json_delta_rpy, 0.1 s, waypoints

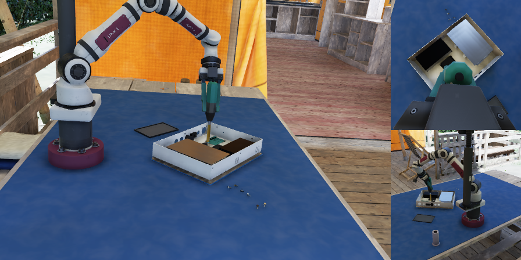R 429 116 156, 4 -47 -88, -100 -7 0, 34. Camera 283 -1167 557, 7 93 -35, 100 -5 8

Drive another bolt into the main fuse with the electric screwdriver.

{"arm": {"position": {"x": -4.2, "y": 0.8, "z": -1.9}, "rotation": {"roll": 0.0, "pitch": 0.1, "yaw": 0.0}, "grip": 0.01}}
